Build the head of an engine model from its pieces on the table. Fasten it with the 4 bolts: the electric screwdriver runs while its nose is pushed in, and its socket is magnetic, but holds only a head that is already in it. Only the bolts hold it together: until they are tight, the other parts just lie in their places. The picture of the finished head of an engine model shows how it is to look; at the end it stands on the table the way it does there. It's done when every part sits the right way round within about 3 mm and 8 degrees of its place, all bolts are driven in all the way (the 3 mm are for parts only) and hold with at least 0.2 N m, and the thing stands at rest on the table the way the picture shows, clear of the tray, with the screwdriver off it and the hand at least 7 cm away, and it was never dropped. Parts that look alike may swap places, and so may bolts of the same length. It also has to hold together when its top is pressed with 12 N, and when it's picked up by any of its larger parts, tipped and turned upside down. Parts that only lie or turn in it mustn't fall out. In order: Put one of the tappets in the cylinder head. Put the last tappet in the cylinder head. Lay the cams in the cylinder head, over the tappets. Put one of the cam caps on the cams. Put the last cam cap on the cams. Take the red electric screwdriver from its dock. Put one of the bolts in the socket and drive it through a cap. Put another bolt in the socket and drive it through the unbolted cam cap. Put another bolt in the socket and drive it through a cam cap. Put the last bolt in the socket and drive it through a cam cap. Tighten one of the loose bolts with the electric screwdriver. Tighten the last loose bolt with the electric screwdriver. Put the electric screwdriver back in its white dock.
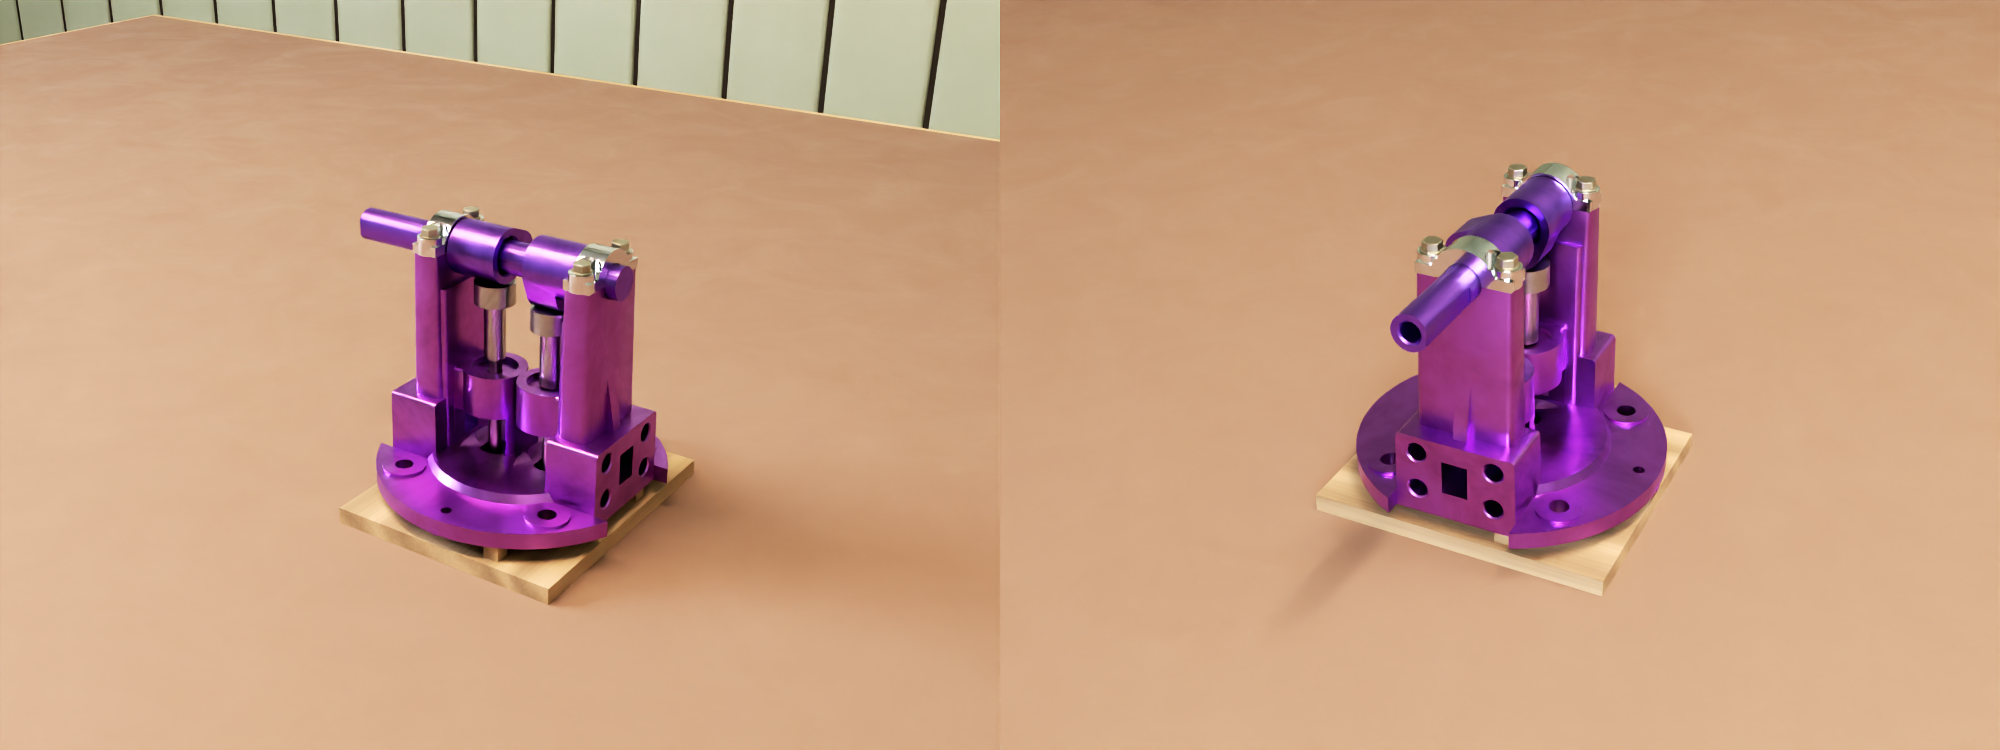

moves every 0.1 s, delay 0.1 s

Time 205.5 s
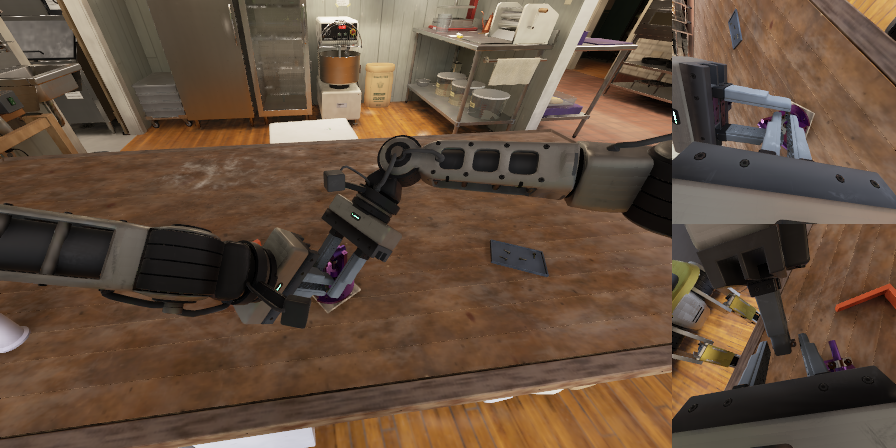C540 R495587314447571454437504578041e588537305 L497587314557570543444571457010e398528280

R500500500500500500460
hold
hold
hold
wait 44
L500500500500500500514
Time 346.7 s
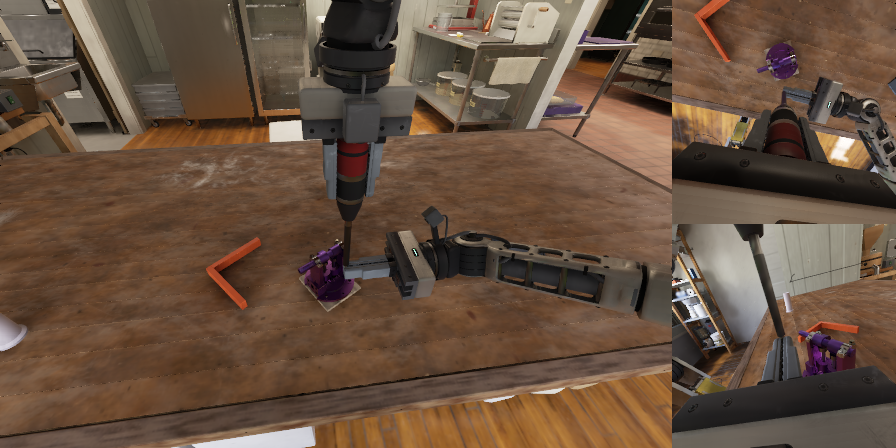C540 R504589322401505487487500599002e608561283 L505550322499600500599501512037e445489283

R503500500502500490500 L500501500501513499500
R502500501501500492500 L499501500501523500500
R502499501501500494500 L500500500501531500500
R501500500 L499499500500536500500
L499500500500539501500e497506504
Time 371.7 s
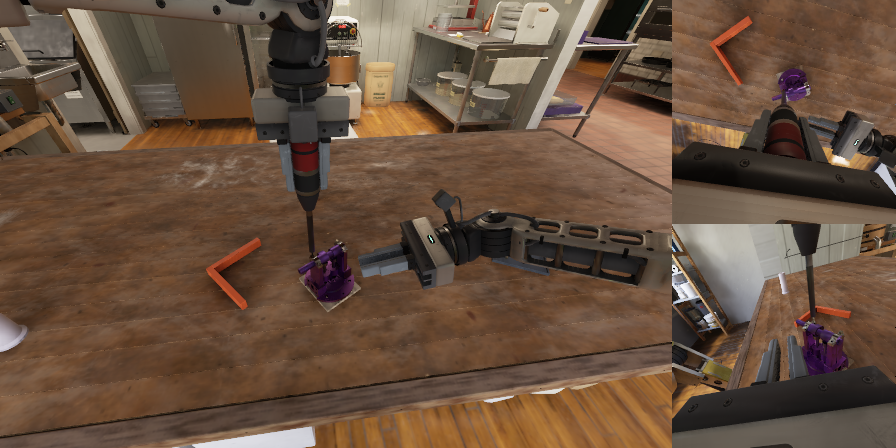C540 R511587323403522488488500599012e613551282 L490556336499600500599501512037e437495287

hold
hold
hold
hold
hold
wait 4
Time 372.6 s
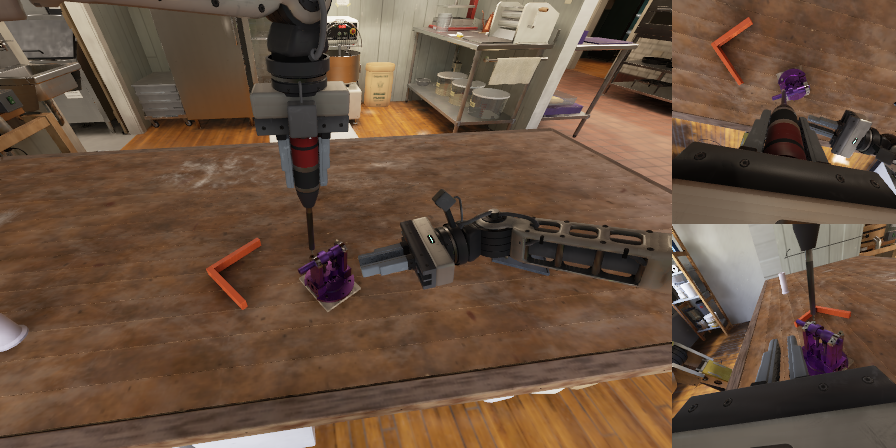C540 R511587323403522488488500599012e613551282 L490555336499600500599501512037e437495287

hold
hold
hold
hold
hold
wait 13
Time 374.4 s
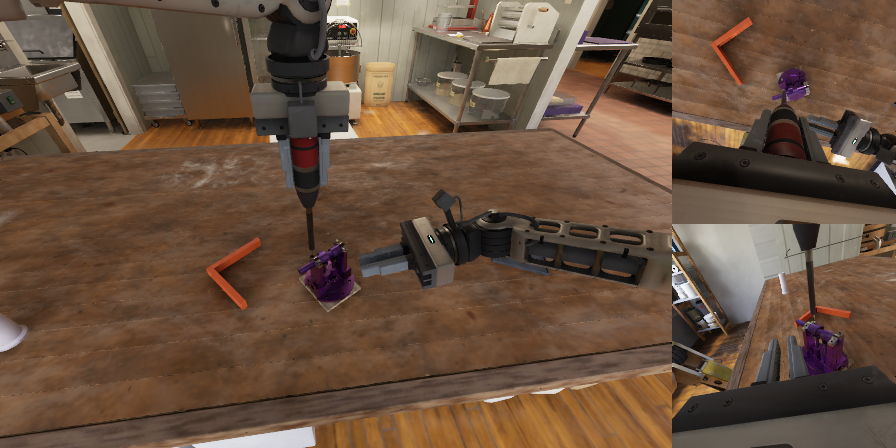C540 R511587323403522488488500599012e613551282 L490555336499600500599501512037e437495287

hold
hold
hold
hold
hold
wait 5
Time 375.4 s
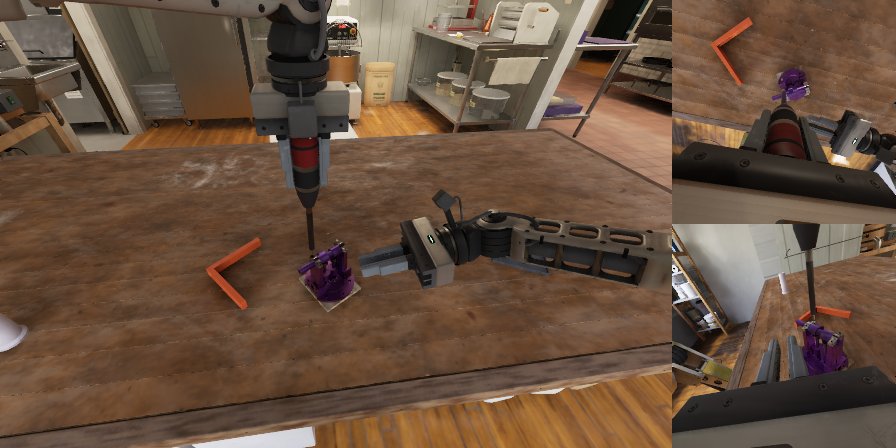C540 R511587323403522488488500599012e613551282 L490555336499600500599501512037e437495287

hold
hold
hold
hold
hold
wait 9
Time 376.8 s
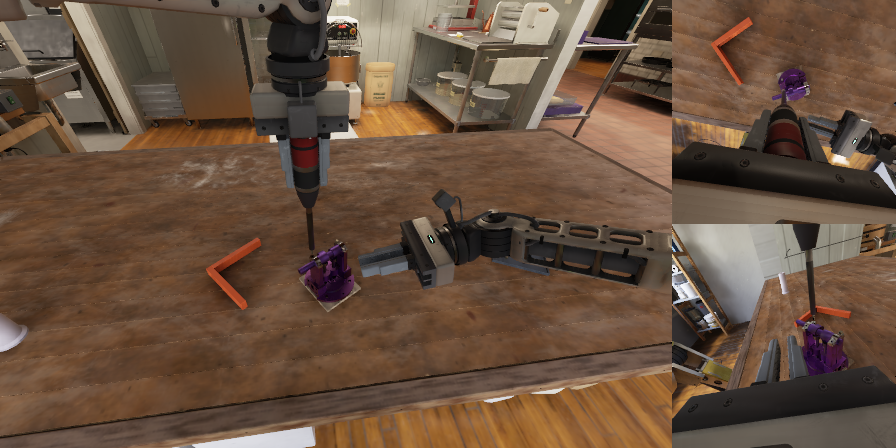C540 R511587323403522488488500599012e613551282 L490555336499600500599501512037e437495287

hold
hold
hold
hold
hold
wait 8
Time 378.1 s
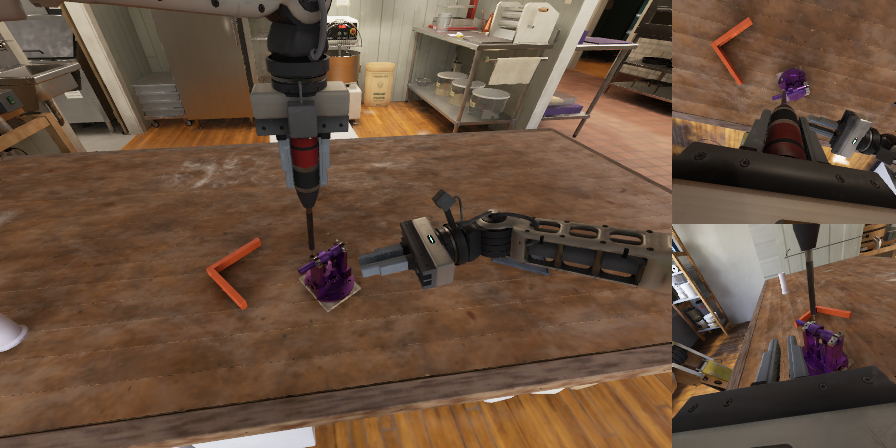C540 R511587323403522488488500599012e613551282 L490555336499600500599501512037e437495287

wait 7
L500500499
L500501498
L500501499
L500501500
hold
L500500499
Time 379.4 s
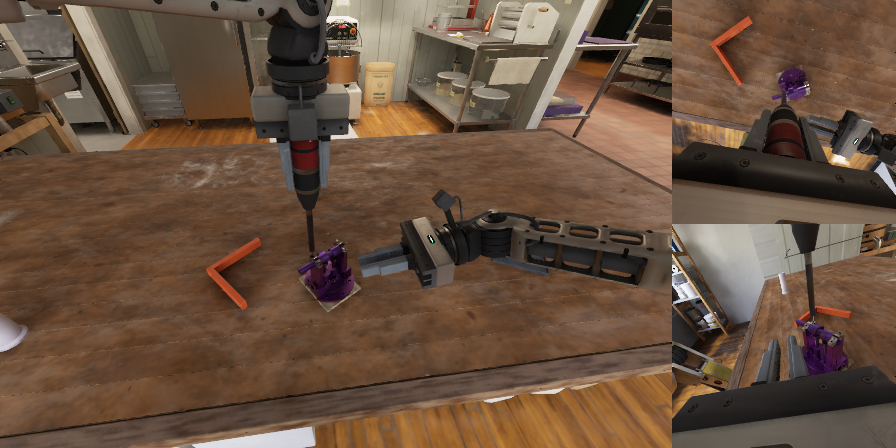C540 R511587323403522488488500599012e613551282 L490556335499600500599501512037e437495287

L500500499
L499501500
L499502501
L500502500
L501502500
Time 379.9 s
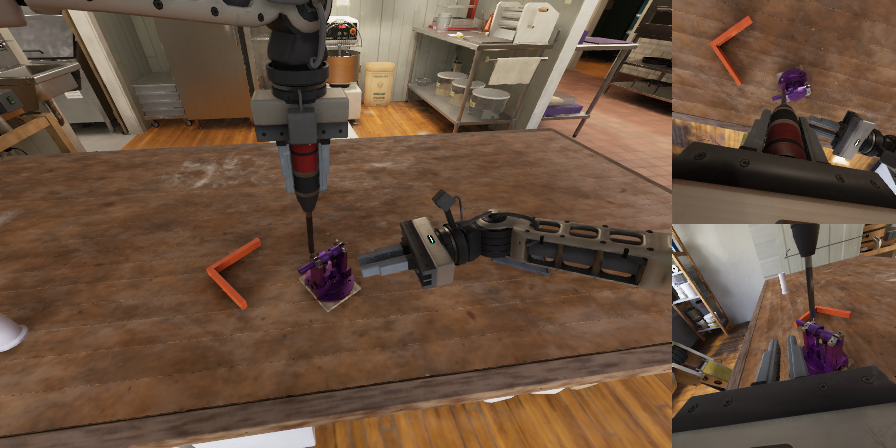C540 R511587323403522488488500599012e613551282 L490557335499600500599501512037e437496287

L501502500
hold
hold
hold
hold
hold
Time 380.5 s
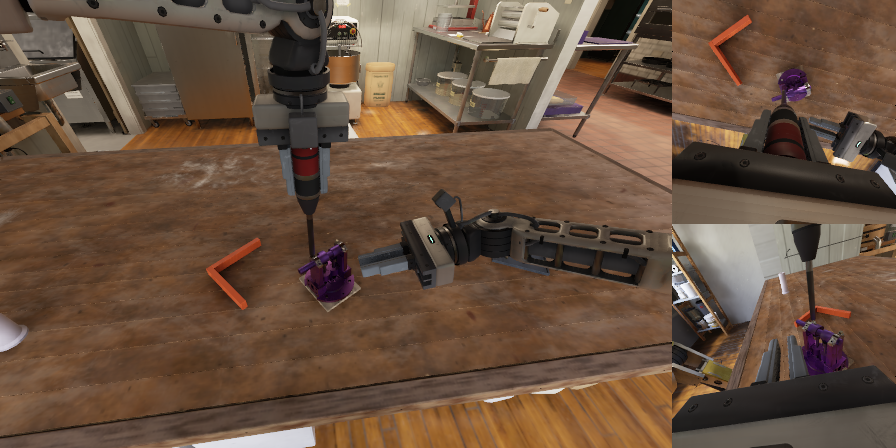C540 R511587323403522488488500599012e613551282 L490558336499600500599501512037e437496287

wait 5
L500499500
hold
hold
L499499500
hold
L500499500
L501500500
L500501500
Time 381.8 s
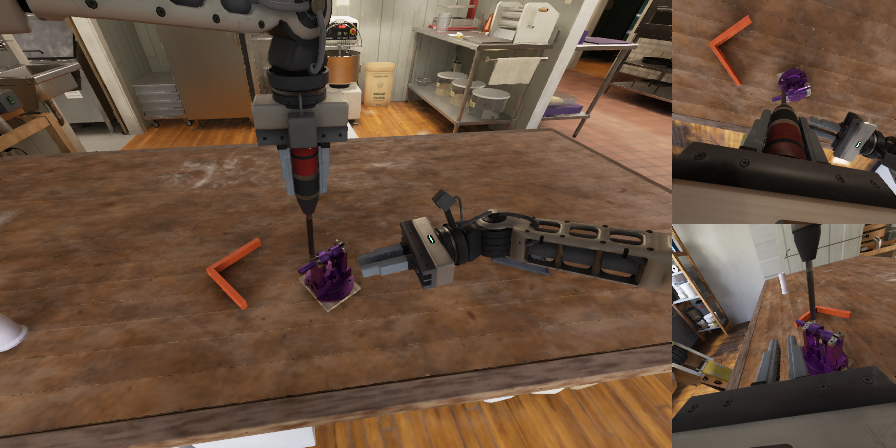C540 R511587323403522488488500599012e613551282 L490558336499600500599501512037e437496287

L500501500
hold
L500502500
L500503500
hold
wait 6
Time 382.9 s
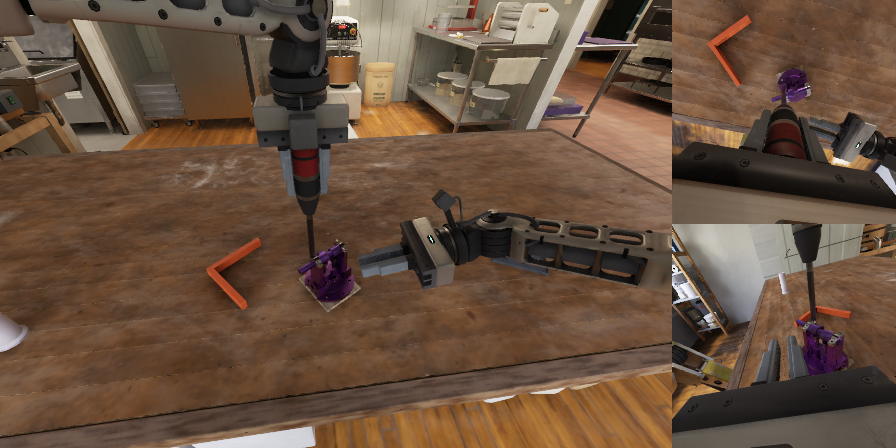C540 R511587323403522488488500599012e613551282 L490558336499600500599501512037e437496288

hold
hold
hold
hold
hold
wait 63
